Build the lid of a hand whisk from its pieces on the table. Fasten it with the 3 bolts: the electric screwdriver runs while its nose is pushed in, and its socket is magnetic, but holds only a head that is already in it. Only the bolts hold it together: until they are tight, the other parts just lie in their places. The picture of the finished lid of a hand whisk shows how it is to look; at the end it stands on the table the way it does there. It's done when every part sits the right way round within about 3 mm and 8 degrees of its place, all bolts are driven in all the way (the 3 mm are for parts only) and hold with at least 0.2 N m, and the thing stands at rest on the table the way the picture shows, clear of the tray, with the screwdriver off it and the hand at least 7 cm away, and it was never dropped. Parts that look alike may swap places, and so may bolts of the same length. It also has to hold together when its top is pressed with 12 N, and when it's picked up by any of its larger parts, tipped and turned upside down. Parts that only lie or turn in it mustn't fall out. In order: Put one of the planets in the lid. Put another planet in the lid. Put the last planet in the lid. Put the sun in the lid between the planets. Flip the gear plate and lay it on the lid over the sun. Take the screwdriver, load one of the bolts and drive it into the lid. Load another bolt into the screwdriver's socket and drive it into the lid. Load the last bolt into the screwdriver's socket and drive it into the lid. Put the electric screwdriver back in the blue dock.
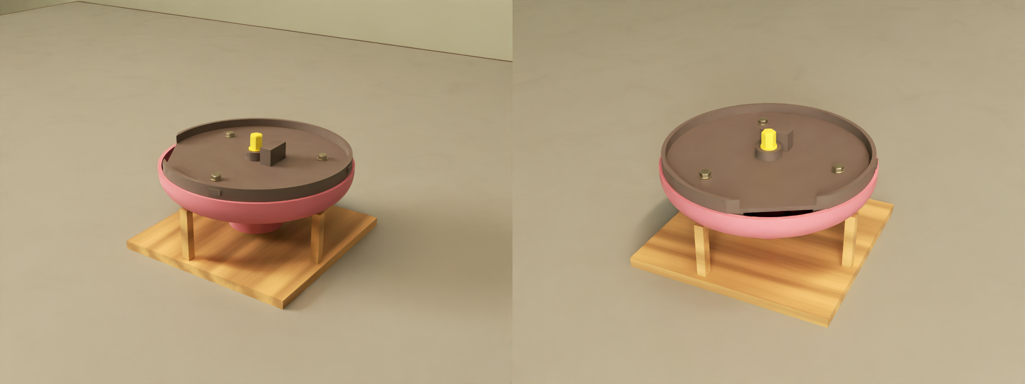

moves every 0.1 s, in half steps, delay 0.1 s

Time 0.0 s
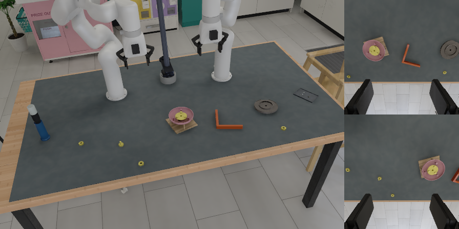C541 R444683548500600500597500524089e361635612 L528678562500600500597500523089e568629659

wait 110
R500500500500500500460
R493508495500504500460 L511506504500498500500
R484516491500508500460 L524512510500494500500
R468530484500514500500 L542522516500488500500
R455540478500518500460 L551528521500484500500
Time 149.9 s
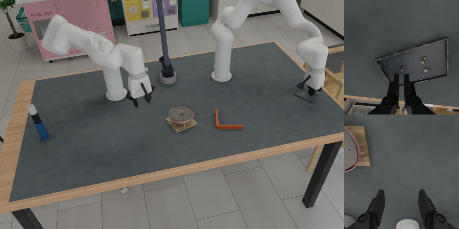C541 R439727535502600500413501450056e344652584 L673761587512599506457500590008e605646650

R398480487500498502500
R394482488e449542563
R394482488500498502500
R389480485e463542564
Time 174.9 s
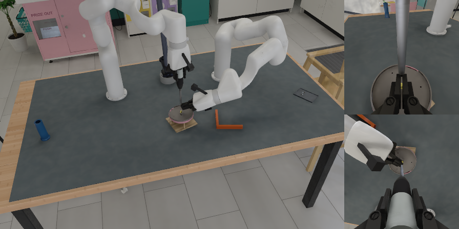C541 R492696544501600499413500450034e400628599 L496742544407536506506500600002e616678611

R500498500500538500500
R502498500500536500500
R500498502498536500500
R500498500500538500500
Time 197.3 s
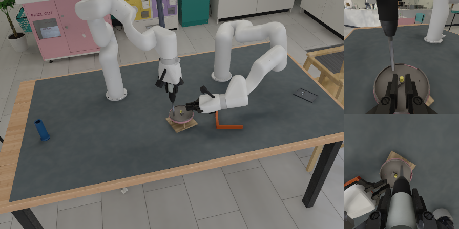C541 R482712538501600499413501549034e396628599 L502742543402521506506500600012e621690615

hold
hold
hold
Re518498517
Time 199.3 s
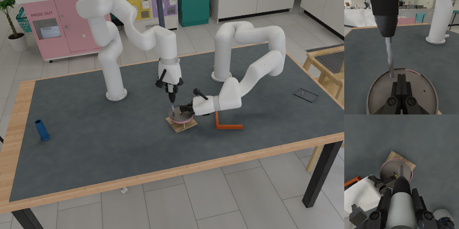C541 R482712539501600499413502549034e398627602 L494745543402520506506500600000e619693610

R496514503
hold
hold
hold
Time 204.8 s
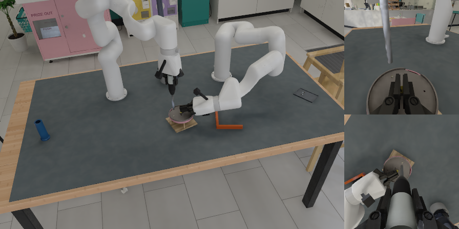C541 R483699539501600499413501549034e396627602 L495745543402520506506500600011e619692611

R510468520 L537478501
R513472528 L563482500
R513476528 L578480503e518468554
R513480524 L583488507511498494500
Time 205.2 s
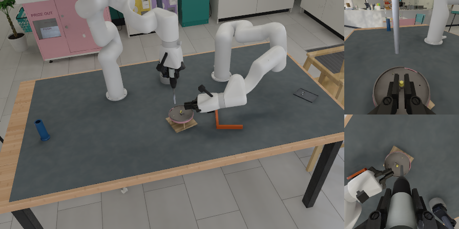C541 R485692543501600499413501549034e396627603 L504740543402520505506500600008e623687619

R512484518 L578496512524496485500
R506492511 L567506520531494482500
L570510523533492481500
L570512527533492481500
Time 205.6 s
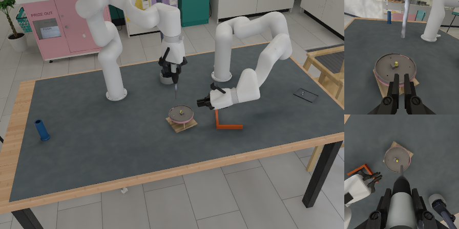C541 R487690547501600499413501549034e396627603 L520740547405529505500483599008e622674629

L572508527531490482500
L574508527531488480500
L572510527531488480500
L572510525531488480500
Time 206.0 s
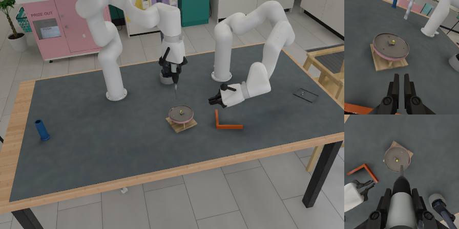C541 R487690547501600499413501549034e396627603 L535742552409541506488461592008e617662638

L572510525529488482500
L572508525529486482500e463452519
L576508526529484480500
L574508525529484480500
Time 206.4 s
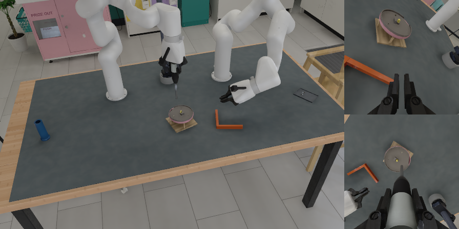C541 R487690547501600499413501549034e396627603 L551744558415552506473445579008e610651643

L576510526529482480500
L576506524527482481500
L572504525527482481500e460464504
L572504525525480481500
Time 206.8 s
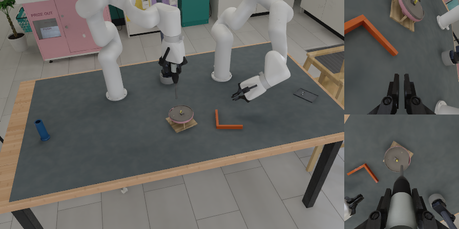C541 R487690547501600499413501549034e396627603 L566745564422562507455436562008e602644646

L572506525525480481500
L572508525525480481500
L574510525525478479500e470480493
L576512526523476479500
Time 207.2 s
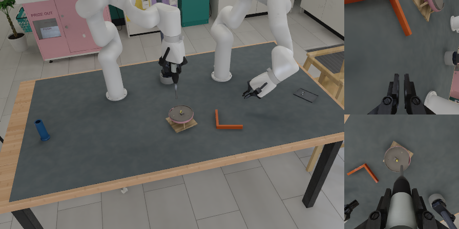C541 R487690547501600499413501549034e396627603 L582747569430571507437434541008e595639646

L574510525523476479500
L572508525521476480500
L569504521521476480500e478488492
L572506525521474480500
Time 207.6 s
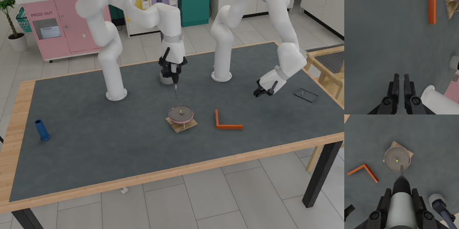C541 R487690547501600499413501549034e396627603 L597749574439579507423439519008e591636645

L573506529519472480500
L575508532518472478500
L579508528516472479500
L576508526517472481500e497500496
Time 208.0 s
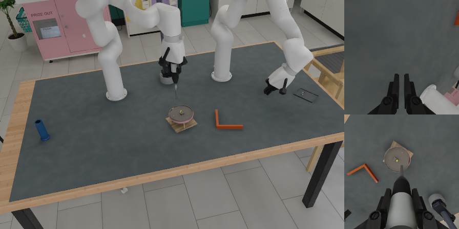C541 R487690547501600499413501549034e396627603 L613750580450586508413451494008e590636645

L574508527515472481500
L570506523514472479500
L570510527514470479500
L570508523512470477500
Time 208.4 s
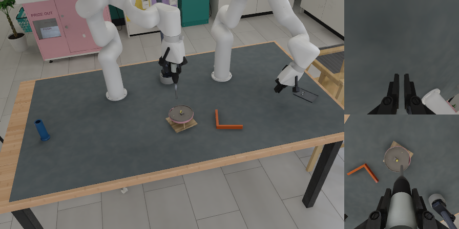C541 R487690547501600499413501549034e396627603 L628752586461592508411465470008e590636645

L570508525512470479500e501500496
L572506525510470480500
L574504525508468478500
L570506525508468480500
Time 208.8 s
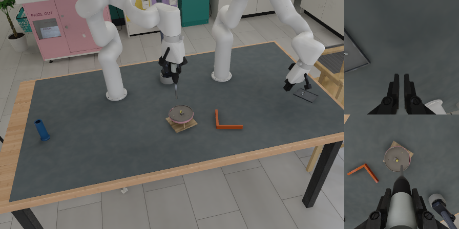C541 R487690547501600499413501549034e396627603 L644753592473596508417481448008e592637645

L563510523508470480500
L557510522506470478500
L546508518504472481500
L541510514503480485500e505504495
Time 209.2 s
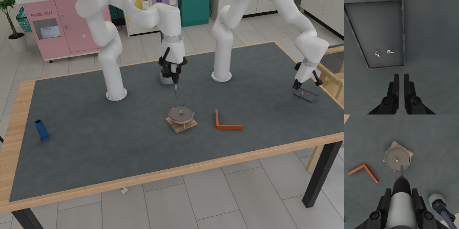C541 R487690547501600499413501549034e396627603 L656755597485598509429495430008e594638645

L539518515502488491500
L531522510
L515522503
L504514497
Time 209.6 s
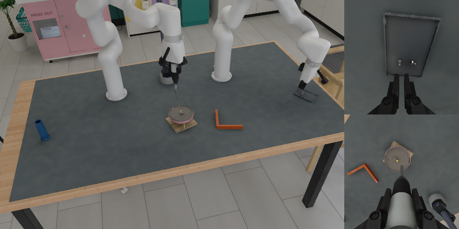C541 R487690547501600499413501549034e396627603 L664759599489599509434500425008e598641645

hold
hold
hold
hold
L500500500
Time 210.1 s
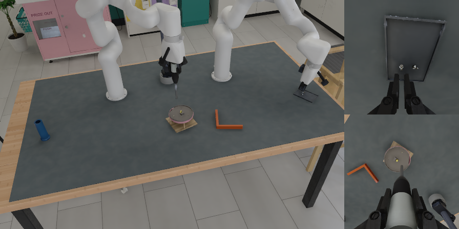C541 R487690547501600499413501549034e396627603 L664760599489599509434500425008e598641645

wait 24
L500502500502500502500
L500508500505500505500
L500512500505500507500
L500514502
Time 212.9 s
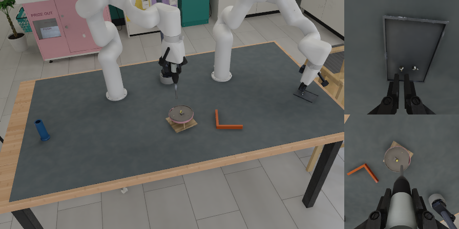C541 R487690547501600499413501549034e396627603 L664762599486598512434500425008e600643644

L500510502502500502500
L498508500
L500506500
L502506500
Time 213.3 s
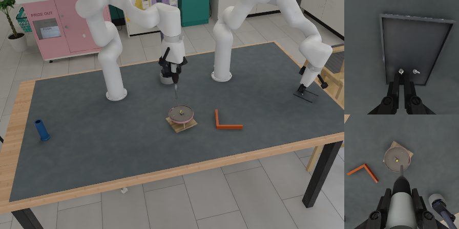C541 R487690547501600499413501549034e396627603 L664763599486598513434500425008e602644644

L500508500
hold
L500502500500500500492
hold
hold
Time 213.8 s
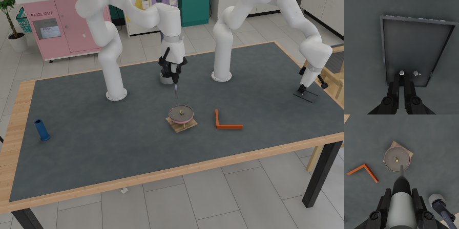C541 R487690547501600499413501549034e396627603 L664764599486598513434500425008e602644644

hold
hold
hold
hold
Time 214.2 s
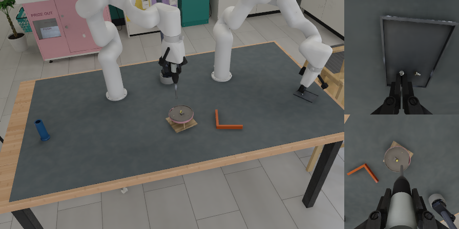C541 R487690547501600499413501549034e396627603 L664764599486598513434500425002e602644644

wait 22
R504498499500498500500 L500498500
R515494493500494500500 L500484502
R524496489500492500500 L498468500
R524502487500492500500 L489458494498504502500e471478497
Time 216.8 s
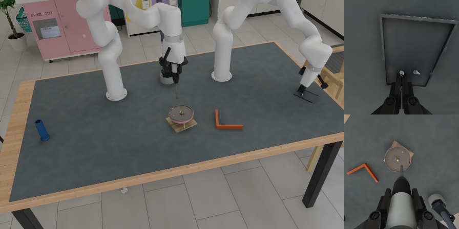C541 R489690546501600499412501547034e399627603 L664762600486598513434500425002e600643644

R520512488500492500500 L469462488495510507500
R511514494 L450472481492518512500
R504514499 L437484477491524516500
R500508502500500500500 L423492472489530518500
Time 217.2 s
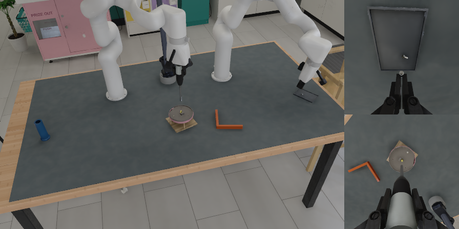C541 R492692544501600499410501543034e402628602 L656755597481598510427493431002e595638645

R500502502 L421492472487530517500e473484499
L418496475485530519500
L422496474485530517500
L420496477485530517500
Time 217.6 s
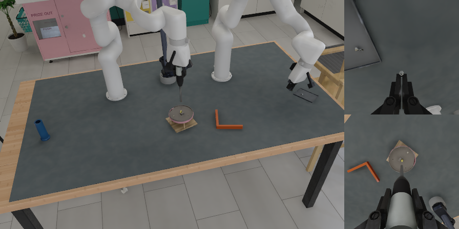C541 R492693544500600499410501543034e402628602 L640754591471596506416478450002e589636645

L418492475483530518500e473486497
L418492477483528518500
L420492475483528516500
L418494477481528516500
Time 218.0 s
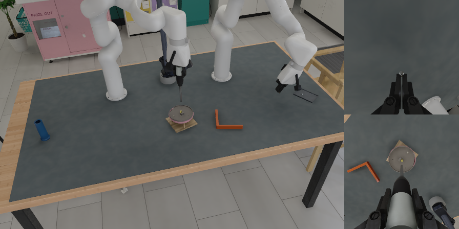C541 R492693544500600499410500543034e402628602 L622752585461592503411463473002e583633644

L420492477481528516500e475490495
L420492475481528516500
L419490473479528516500
L422490474477526517500e474492491
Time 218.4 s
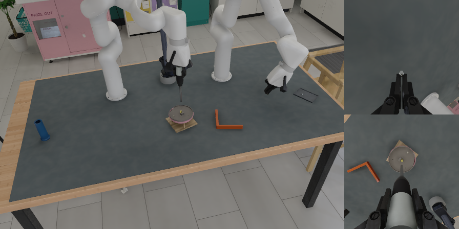C541 R492693544500600499410501543034e402628602 L605751580452588499412452498002e578631643

L425490471476526515500
L421490470476526515500
L417490473476524515500
L419490473476524513500e469494486
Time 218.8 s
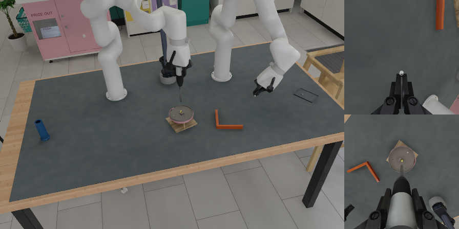C541 R492693544500600499410500543034e402628602 L588748574442581495420445523002e572629641

L419492473476524513500
L422494474474524513500
L422496476472522513500e482498491
L423494478472520512500
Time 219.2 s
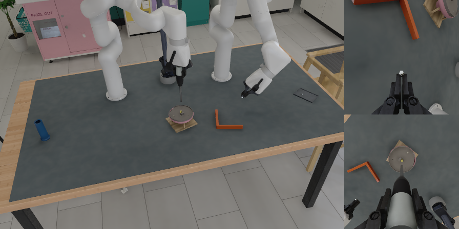C541 R492693544500600499410501543034e402628602 L572747568434575492431445547002e568629638

L416490477472522512500
L421490472472522512500
L421490472470520512500e515502501
L423492472470518512500e521502502
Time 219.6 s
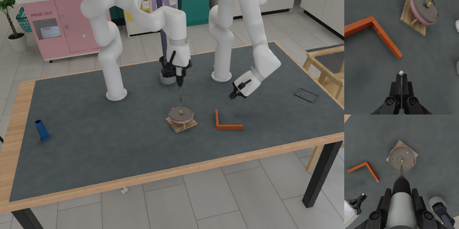C541 R492693544500600499410501543034e402628602 L555745563426566488445451568002e565628637

L422494474469520510500
L428496475469516510500
L420494475469516510500
L417494473467516510500
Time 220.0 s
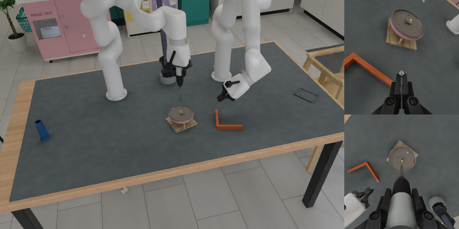C541 R492693544500600499410501543034e402628602 L538743557420558485459465584002e576631637

L421496472467516508500
L424496474467514508500
L426492473467514508500e554534463
L436492476471512508500
